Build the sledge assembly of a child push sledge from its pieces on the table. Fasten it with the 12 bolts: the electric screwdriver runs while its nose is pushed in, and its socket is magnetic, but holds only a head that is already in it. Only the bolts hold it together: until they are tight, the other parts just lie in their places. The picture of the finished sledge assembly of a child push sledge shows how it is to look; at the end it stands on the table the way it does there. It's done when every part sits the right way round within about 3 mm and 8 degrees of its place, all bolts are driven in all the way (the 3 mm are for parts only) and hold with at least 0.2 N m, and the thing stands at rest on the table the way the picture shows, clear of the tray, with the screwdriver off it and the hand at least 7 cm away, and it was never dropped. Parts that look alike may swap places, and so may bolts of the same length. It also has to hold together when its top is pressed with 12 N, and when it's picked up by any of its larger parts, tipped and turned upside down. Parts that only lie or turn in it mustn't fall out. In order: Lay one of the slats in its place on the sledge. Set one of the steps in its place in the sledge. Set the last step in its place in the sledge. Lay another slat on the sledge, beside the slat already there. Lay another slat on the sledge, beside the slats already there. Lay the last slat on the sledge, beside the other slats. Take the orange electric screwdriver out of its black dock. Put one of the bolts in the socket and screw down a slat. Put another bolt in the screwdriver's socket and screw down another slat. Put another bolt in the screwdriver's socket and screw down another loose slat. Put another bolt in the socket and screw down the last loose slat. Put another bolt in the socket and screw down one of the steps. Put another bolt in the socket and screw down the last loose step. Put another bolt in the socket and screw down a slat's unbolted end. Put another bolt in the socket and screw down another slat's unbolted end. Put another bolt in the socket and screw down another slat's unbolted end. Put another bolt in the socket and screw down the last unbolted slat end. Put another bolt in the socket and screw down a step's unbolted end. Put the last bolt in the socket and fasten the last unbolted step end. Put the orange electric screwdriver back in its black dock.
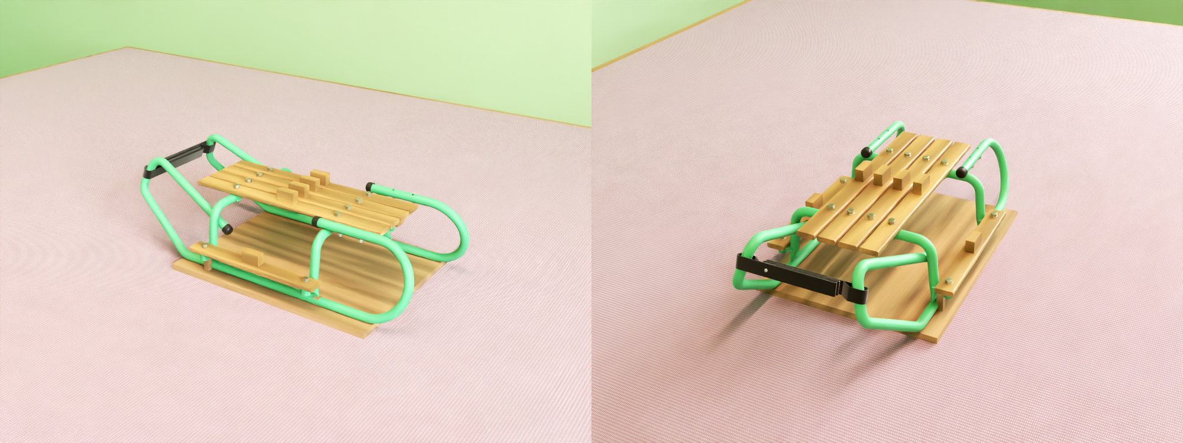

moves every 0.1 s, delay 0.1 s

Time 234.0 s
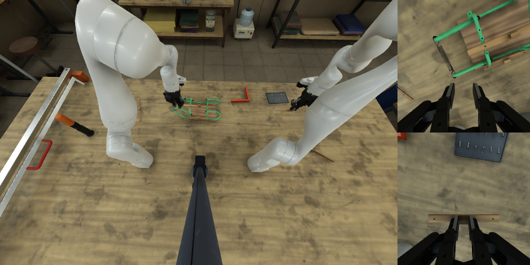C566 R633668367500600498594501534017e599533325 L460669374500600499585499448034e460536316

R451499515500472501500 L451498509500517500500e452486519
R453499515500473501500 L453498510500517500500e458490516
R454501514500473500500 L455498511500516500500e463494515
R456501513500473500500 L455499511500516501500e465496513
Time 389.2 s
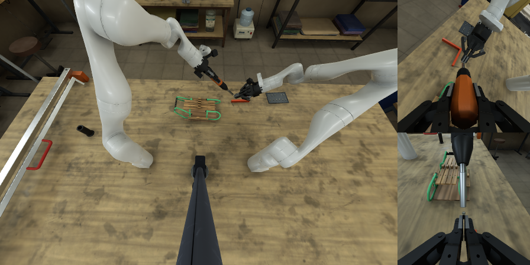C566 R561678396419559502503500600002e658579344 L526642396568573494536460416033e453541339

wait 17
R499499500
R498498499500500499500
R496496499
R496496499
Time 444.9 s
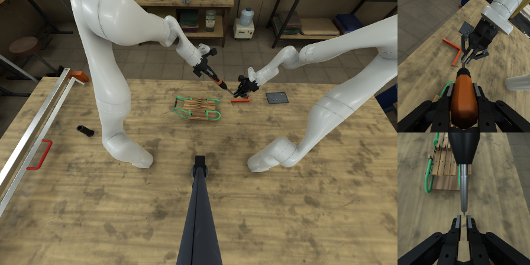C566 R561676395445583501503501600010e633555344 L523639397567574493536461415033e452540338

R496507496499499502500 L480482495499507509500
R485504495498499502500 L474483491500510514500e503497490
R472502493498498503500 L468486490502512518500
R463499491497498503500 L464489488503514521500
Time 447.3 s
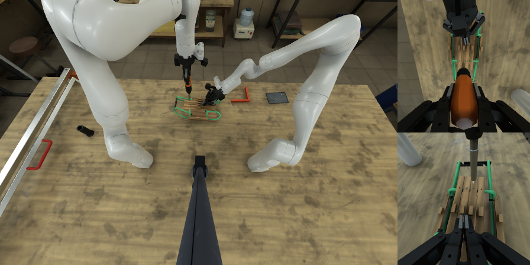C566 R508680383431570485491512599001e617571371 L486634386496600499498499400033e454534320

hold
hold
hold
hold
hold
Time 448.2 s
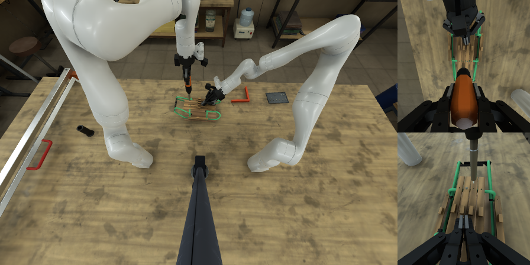C566 R508680383431570485491512599001e617571371 L486634386496600499498499400033e454534320

hold
hold
hold
hold
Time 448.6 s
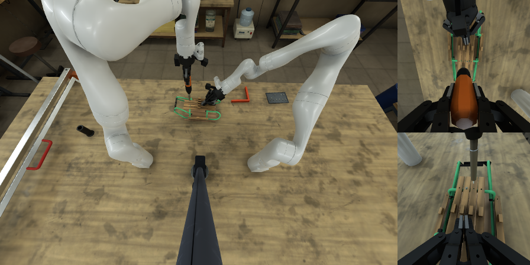C566 R508680383431570485491512599001e617571371 L486634386496600499498499400033e454534320

hold
hold
hold
hold
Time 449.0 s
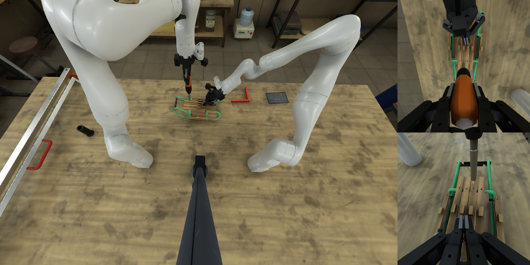C566 R508680383431570485491512599001e617571371 L486634386496600499498499400033e454534320

hold
L500499500
L501501500
L501502500
L501504500
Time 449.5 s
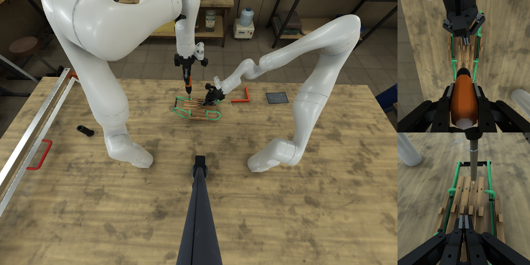C566 R508680383431570485491512599001e617571371 L486634386496600499498499400033e454535320

L501505501
L501505500
L501504500
L500502500
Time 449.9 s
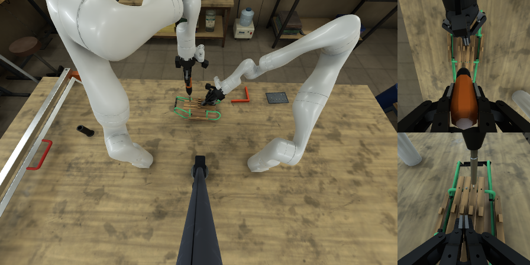C566 R508680383431570485491512599001e617571371 L486637386496600499498499400033e455535320

L500501500
L500500500
L500500500
L500500500
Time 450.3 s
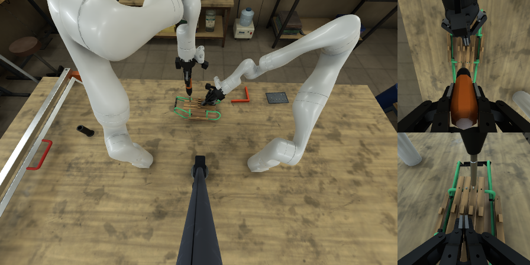C566 R508680383431570485491512599001e617571371 L486638386496600499498499400033e455535321

L500500500
L501500500
hold
L500500501
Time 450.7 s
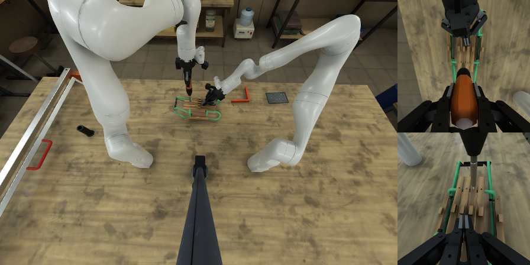C566 R508680383431570485491512599001e617571371 L486638386496600499498499400033e456535321

hold
L499500501
L500501500
hold
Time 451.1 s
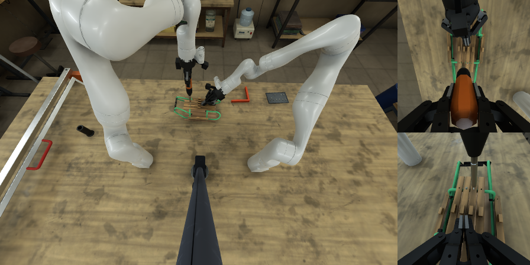C566 R508680383431570485491512599001e617571371 L486638387496600499498499400033e456535321

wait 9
L500501500
hold
hold
hold
hold
hold
L500499500
L500498499
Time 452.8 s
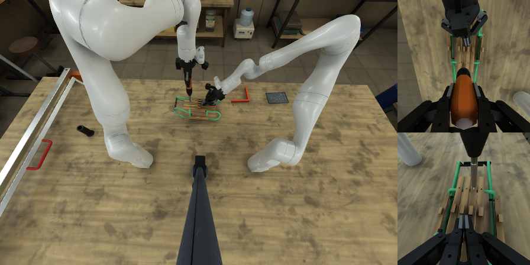C566 R508680383431570485491512599001e617571371 L486638387496600499498499400033e456535321

L500497499
hold
hold
hold
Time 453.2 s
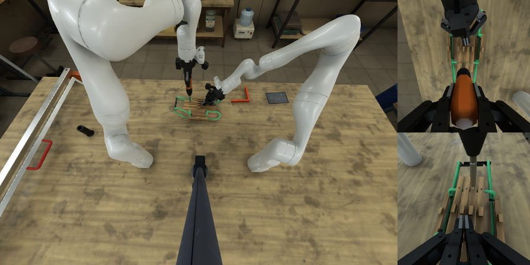C566 R508680383431570485491512599001e617571371 L486638386496600499498499400033e455535321

L500499501
hold
L499499500
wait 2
L500499500
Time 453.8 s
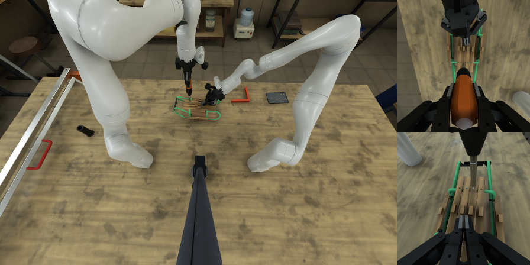C566 R508680383431570485491512599001e617571371 L486638386496600499498499400033e455535321

L500500500
hold
L500500500
L500500500
hold
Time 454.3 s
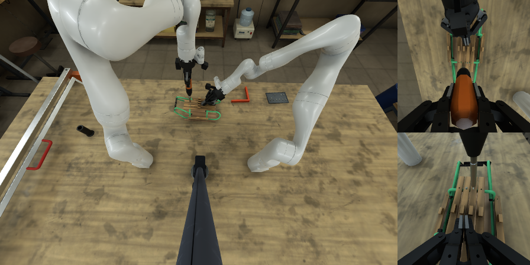C566 R508680383431570485491512599001e617571371 L486639386496600499498499400033e455535321

hold
hold
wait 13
L500500500
L500501500
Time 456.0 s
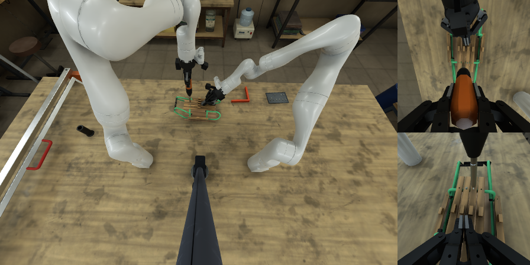C566 R508680383431570485491512599001e617571371 L486639386496600499498499400033e455535321

L500502500
L500502499
L500502499
L501502500
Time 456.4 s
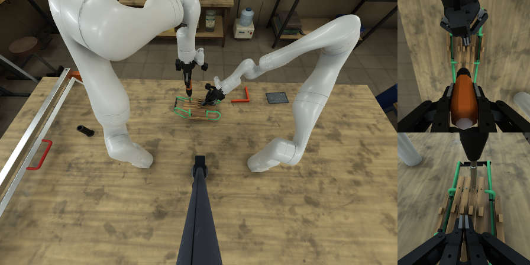C566 R508680383431570485491512599001e617571371 L486640386496600500498499400033e455535321

L501502500
L501503500
L500504501
L500504501
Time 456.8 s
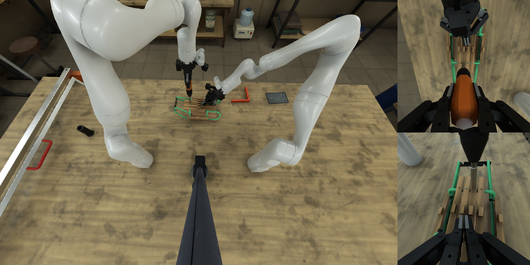C566 R508680383431570485491512599001e617571371 L486641387496600499498499400033e456535321

L500504500
hold
hold
L500504500
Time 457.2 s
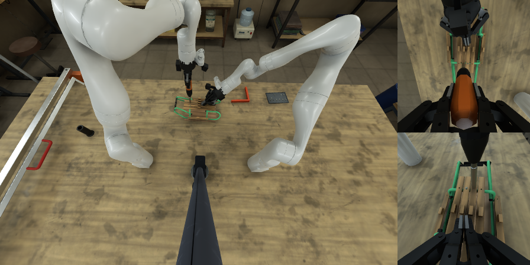C566 R508680383431570485491512599001e617571371 L486641386496600499498499400033e456536321

hold
hold
hold
hold
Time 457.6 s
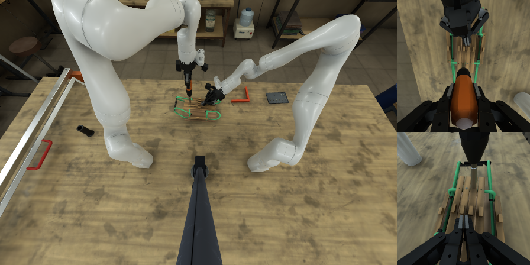C566 R508680383431570485491512599001e617571371 L486641387496600499498499400033e456536321

L500504500
hold
hold
hold
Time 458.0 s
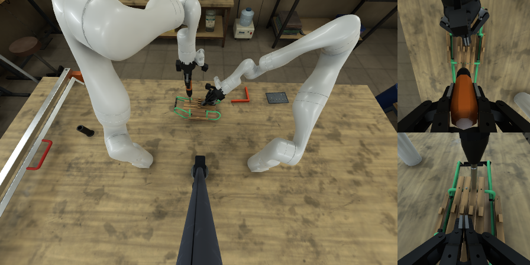C566 R508680383431570485491512599001e617571371 L486641387496600499498499400033e456536321

L499504500
hold
hold
L500504499
